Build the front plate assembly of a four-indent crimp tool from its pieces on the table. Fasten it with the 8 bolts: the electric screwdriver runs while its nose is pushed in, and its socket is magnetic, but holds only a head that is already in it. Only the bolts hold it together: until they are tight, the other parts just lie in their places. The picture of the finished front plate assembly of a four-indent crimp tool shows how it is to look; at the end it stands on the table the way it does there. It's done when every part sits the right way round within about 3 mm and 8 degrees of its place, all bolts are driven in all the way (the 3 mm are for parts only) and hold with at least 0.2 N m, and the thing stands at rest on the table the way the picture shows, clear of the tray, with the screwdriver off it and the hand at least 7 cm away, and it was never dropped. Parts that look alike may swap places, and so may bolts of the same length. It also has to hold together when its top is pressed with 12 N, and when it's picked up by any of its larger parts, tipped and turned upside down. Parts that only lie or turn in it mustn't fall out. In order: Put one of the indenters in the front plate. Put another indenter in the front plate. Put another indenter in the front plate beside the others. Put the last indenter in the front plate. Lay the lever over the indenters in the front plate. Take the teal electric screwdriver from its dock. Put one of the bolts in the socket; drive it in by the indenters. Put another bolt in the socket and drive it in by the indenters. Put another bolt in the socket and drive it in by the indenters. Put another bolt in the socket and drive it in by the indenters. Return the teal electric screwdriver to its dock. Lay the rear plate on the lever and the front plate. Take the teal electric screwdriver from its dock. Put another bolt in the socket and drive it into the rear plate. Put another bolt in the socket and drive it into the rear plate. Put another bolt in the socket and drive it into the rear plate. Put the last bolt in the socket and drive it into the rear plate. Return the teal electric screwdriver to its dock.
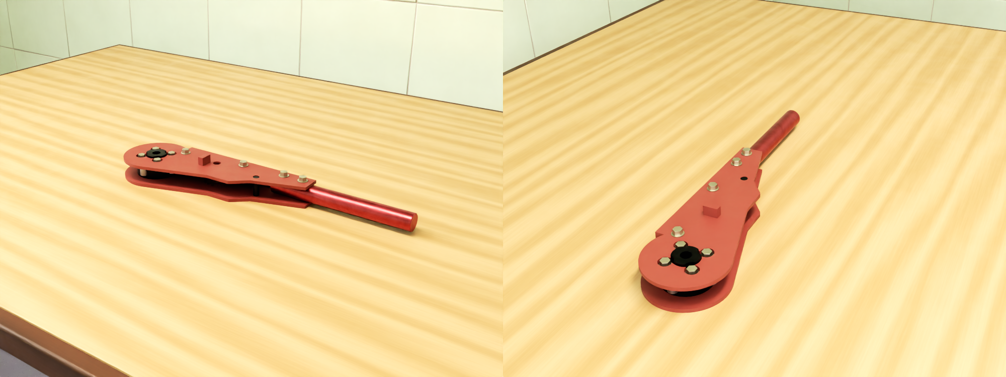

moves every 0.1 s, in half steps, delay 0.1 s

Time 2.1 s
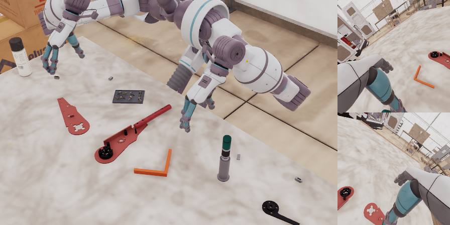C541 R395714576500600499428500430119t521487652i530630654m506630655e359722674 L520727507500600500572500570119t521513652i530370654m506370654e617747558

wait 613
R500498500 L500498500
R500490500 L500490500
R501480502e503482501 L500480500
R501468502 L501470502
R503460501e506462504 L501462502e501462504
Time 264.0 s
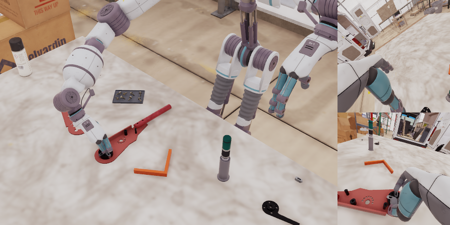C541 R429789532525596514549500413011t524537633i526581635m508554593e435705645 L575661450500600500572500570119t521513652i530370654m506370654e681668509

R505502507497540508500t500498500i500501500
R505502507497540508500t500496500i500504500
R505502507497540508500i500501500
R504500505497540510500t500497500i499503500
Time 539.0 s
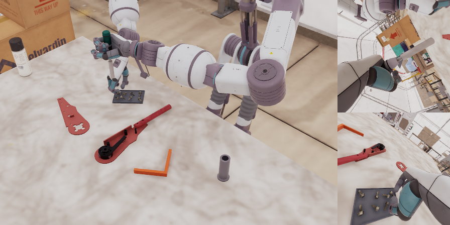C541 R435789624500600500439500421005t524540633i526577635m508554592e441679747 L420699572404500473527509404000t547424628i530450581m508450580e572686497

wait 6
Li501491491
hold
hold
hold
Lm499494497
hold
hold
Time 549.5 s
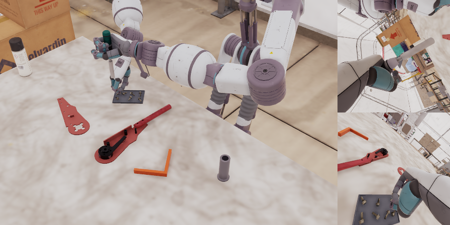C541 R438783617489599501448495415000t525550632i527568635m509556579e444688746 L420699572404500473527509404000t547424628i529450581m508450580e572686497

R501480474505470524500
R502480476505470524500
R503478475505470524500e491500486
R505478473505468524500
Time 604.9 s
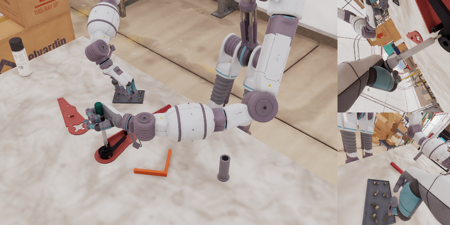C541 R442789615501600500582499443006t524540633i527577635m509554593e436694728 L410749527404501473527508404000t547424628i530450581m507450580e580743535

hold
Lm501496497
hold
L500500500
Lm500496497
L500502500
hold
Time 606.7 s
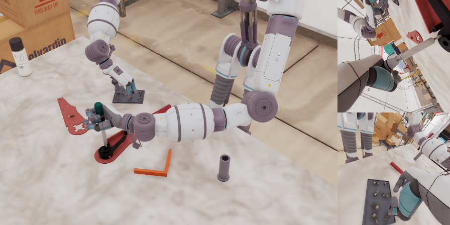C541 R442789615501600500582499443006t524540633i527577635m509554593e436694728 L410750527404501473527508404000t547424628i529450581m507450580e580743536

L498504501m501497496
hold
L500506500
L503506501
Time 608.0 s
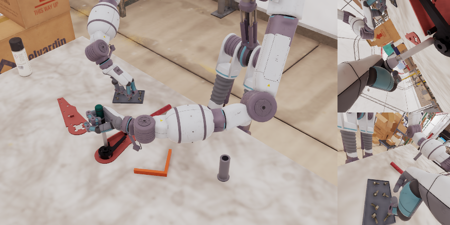C541 R442789615501600500582499443006t524540633i527577635m509554593e436694728 L410753527404501473527508404000t547424628i530450581m508450580e579744537

hold
Li501491492
Li501492493
Lm500496498
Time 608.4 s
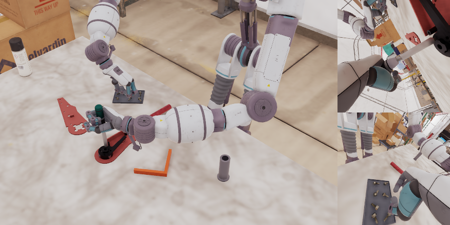C541 R442789615501600500582499443006t524540633i527577635m509554593e436694728 L410753527404501473527508404000t547424628i529450581m508450580e579744537

hold
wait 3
L500504500501500502500
L500508500499500503500
L501510502499500503500
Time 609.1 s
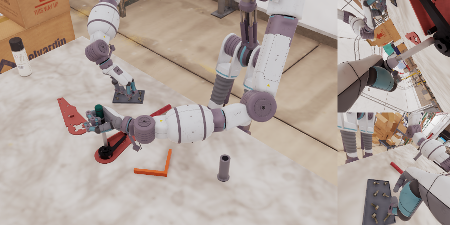C541 R442789615501600500582499443006t524540633i527577635m509554593e436694728 L410753527404500473527509404000t547424628i529450581m507450580e579745538

L500508500m500497497
L499510498
L499508498
hold
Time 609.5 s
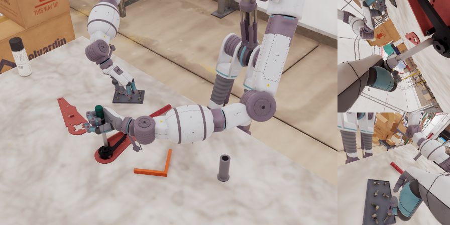C541 R442789615501600500582499443006t524540633i527577635m509554593e436694728 L410754527404501473527509404000t547424628i529450581m507450580e579745538

hold
L500506500m501497497
Li502492492
hold
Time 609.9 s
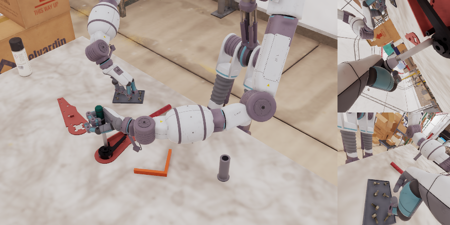C541 R442789615501600500582499443006t524540633i527577635m509554593e436694728 L410754527404501473527509404000t547424628i529450581m508450580e579745538

L500506500
Lm500497497
hold
L500506500
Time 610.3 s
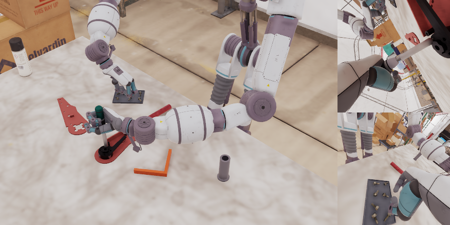C541 R442789615501600500582499443006t524540633i527577635m509554593e436694728 L410754527404501473527508404000t547424628i530450581m508450580e579745538

L500508500
Li501492493
hold
hold
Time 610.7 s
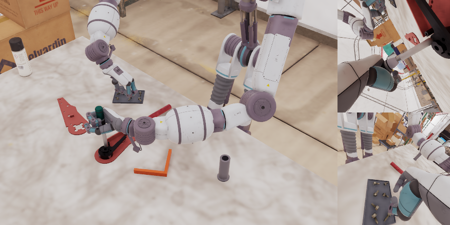C541 R442789615501600500582499443006t524540633i527577635m509554593e436694728 L410754527404501473527508404000t547424628i530450581m508450580e579745538

L501508502
hold
hold
hold
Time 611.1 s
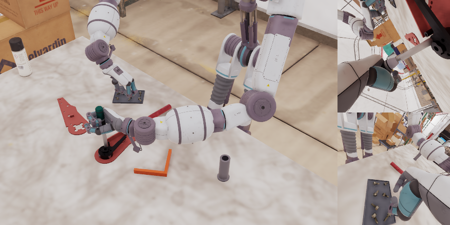C541 R442789615501600500582499443006t524540633i527577635m509554593e436694728 L410755527404501473527508404000t547424628i530450581m508450580e579745538

hold
L500506500
hold
L498506501
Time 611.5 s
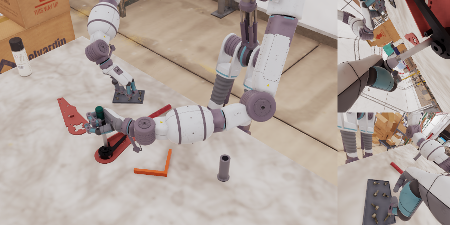C541 R442789615501600500582499443006t524540633i527577635m509554593e436694728 L410755527404500473527508404000t547424628i530450581m508450580e579745538

L498506501
hold
L500508500
Lm500496497
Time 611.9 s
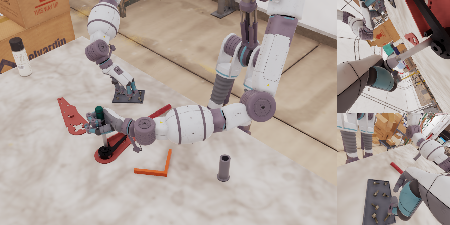C541 R442789615501600500582499443006t524540633i527577635m509554593e436694728 L410755527404500473527508404000t547424628i530450581m508450580e579745539

hold
hold
L500508500
hold
hold
hold
hold
Li502492494
hold
hold
hold
hold
hold
Li501492493
hold
Lm500497497
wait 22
Lm500497496
hold
hold
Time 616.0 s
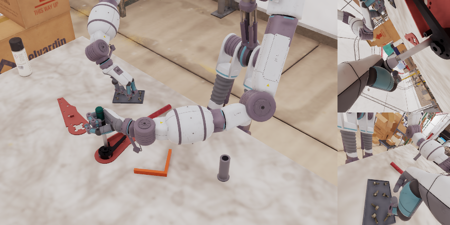C541 R442789615501600500582499443006t524540633i527577635m509554593e436694728 L410755527404501473527508404000t547424628i530450581m507450580e579745539

hold
hold
Lm500497497
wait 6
L500504500
L500500500
L500500500
L500500500500500500500
hold
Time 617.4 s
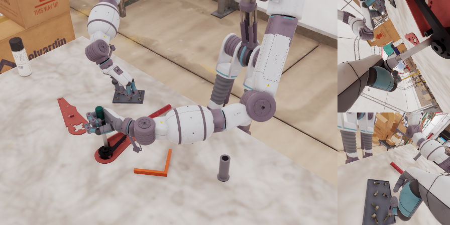C541 R442789615501600500582499443006t524540633i527577635m509554593e436694728 L410754527404501473527508404000t547424628i530450581m507450580e579745538

hold
L501506502499500503500
L501508502
L501510502499500503500
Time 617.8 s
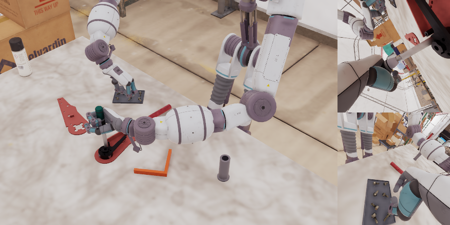C541 R442789615501600500582499443006t524540633i527577635m509554593e436694728 L410754527404501473527508404000t547424628i530450581m507450580e579745538

L500510500i501491494
hold
L500508500m501497498
L500508500t499497498
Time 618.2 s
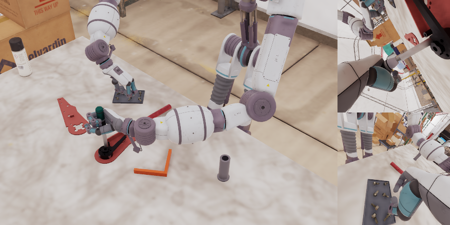C541 R442789615501600500582499443006t524540633i527577635m509554593e436694728 L410755527404501473527508404000t547424628i529450581m507450580e579745538

hold
hold
L500508500500500504500m500497497
hold
hold
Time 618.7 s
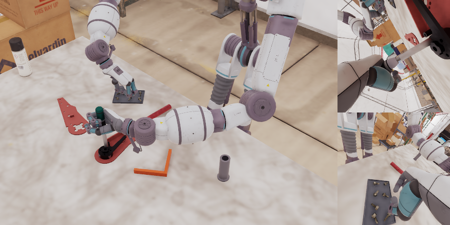C541 R442789615501600500582499443006t524540633i527577635m509554593e436694728 L410755527404500473527509404000t547424628i529450581m508450580e579745539

Li501492493
hold
hold
hold
hold
hold
hold
Li502492493
hold
hold
hold
hold
hold
Lm500498496
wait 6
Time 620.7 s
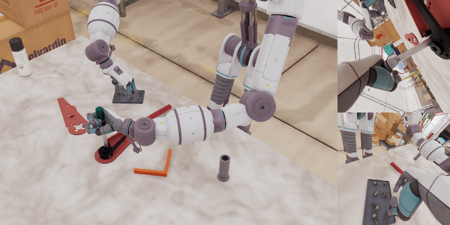C541 R442789615501600500582499443006t524540633i527577635m509554593e436694728 L410755527404500473527509404000t547424628i530450581m507450580e579745539

Lm500497497
hold
hold
hold
hold
hold
hold
hold
Li501492494m500497498
hold
hold
hold
hold
hold
hold
Lm500497497
hold
hold
Li501492493
hold
hold
Lm500498497
hold
hold
hold
hold
hold
Li502492493
Lm501498497
hold
hold
hold
hold
hold
hold
hold
hold
hold
Lm500497497
hold
hold
hold
hold
hold
hold
hold
hold
Li501492494
Lm499497497
hold
hold
hold
hold
Lm501497497
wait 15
Li501492493
hold
hold
R503508503 L500502500
R509516507 L501496502
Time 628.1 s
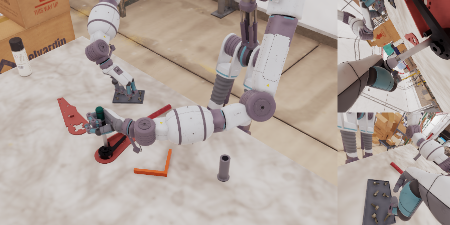C541 R442789615501600500582499443006t524540633i527577635m509554593e436694728 L410755527404500473527509404000t547424628i529450581m508450580e579745539

R515522511 L500492500m500497496
R518526513500498500500 L498488501
R512528510 L498478501
R507526506 L499464503
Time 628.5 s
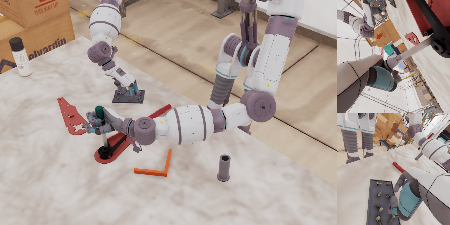C541 R445793617501600500582499443006t524540633i527577635m509554593e437695729 L410754527404500473527508404000t547424628i530450581m508450580e579745538

R503522503 L500464500
R503522503 L502480499m500497497
R503514501 L502492499i502492494
hold
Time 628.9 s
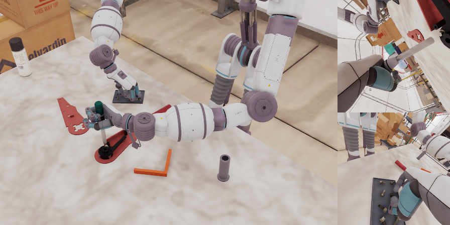C541 R446798617501600500583499444006t524540633i527577635m509554593e437697728 L410748527404498473527508404000t547424628i530450581m508450580e580744536

L500500500
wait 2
R500502500
hold
R500504500 Li501492493
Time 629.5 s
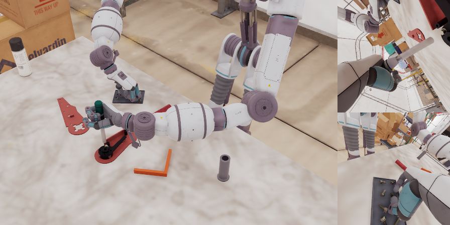C541 R446798617501600500583499444006t524540633i527577635m509554593e437698728 L410747527404498473527508404000t547424628i530450581m508450580e580744536

R501506502
R501508502 L500500500499500498500
R500506500
R500500500i499500500
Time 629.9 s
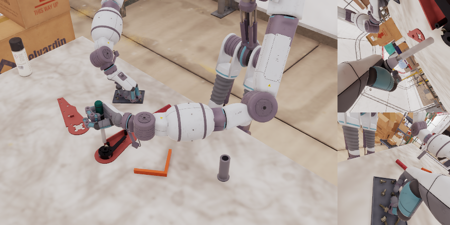C541 R446799617501600500583499444006t524540633i527577635m509554593e438698728 L410747527404498473527508404000t547424628i530450581m508450580e580743535

hold
Li500492494m500497498
hold
hold
Lm500497497
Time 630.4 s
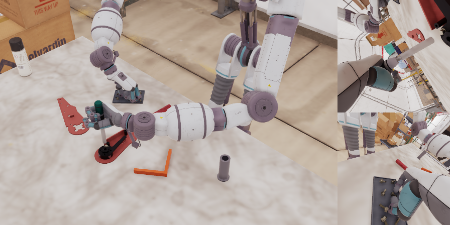C541 R446799617501600500583499444006t524540633i526577635m509554593e438698728 L410747527404498473527508404000t547424628i529450581m508450580e580743535

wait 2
Rt500503500i500497500
Rt500501500i500499500 Li502492493
Rt500503499i500497499m500500498
Rt501505498i501495498m500499496
hold
Rt500504499m500500496
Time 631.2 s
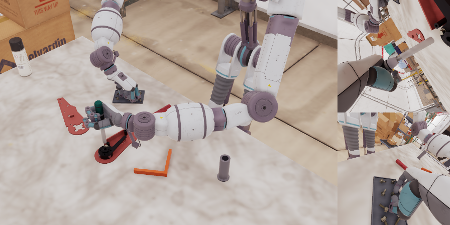C541 R446799617501600500583499444000t525545632i527571634m509553589e438698728 L410747527404498473527508404000t547424628i530450581m508450580e580743535

R500502500t500503499i500498499m500500496
Ri500498500m500500496
R500502500t500502500m500500496
R500502500t500500501m500500496
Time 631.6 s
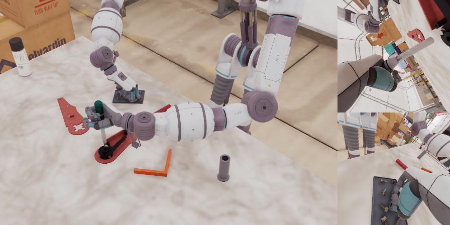C541 R446799617501600500583499444000t525547631i527570634m509554585e438698728 L410747527404498473527508404000t547424628i530450581m508450580e580743535

Ri500500501
R501502502m500501498
Rm500501501 Li501492493
Rm500501503
Rt500501500i500499500m500500504
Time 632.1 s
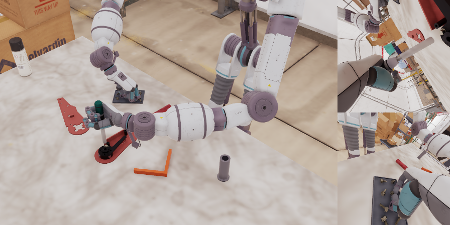C541 R446799617501600500583499444000t525547632i528569634m509555583e438698728 L410747527404498473527508404000t547424628i530450581m508450580e580743535

R500502500t500502500i500498500m500500502
hold
Rm500500499
Rt500503499i500498499
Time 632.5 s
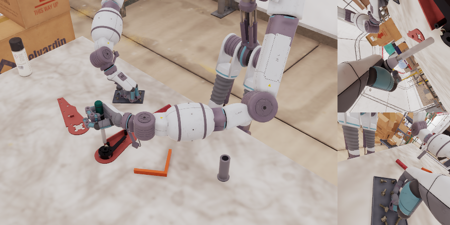C541 R446799617501600500583499444000t525548632i527569634m509555585e438698728 L410747527404498473527508404000t547424628i530450581m508450580e580743535

Ri500497499m500500498
Rt500504499m500501497
Ri501496498m500500497
Rm500501497
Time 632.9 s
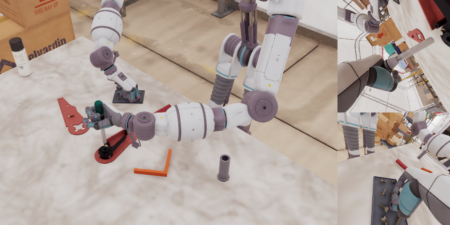C541 R446799617501600500583499444000t524549632i527569634m509555582e438698728 L410747527404498473527508404000t547424628i530450581m508450580e580743535

Rm500501497
hold
Re519528510
hold
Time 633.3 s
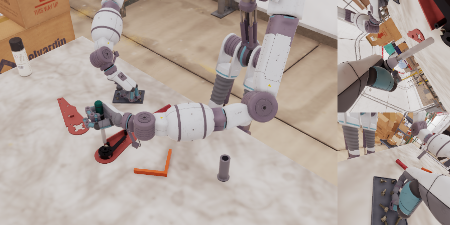C541 R446799617501600500583499444000t524549632i528569634m509556579e438698728 L410747527404498473527508404000t547424628i530450581m508450580e580743535

R501502502
hold
Lm500497496
L500500500
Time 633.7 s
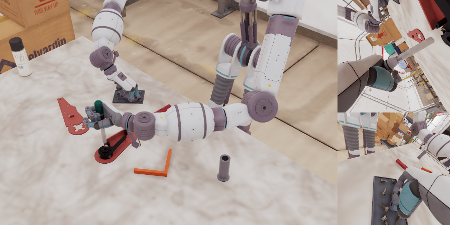C541 R445799618501600500583499444000t524549632i528569634m509556579e440702729 L410747527404498473527508404000t547424628i530450581m508450580e580743535

hold
Lm500497497
Rt501504498i501495498
R502494499t502509495i502490495m500499501
R502486499t502511495i502488494m500499502
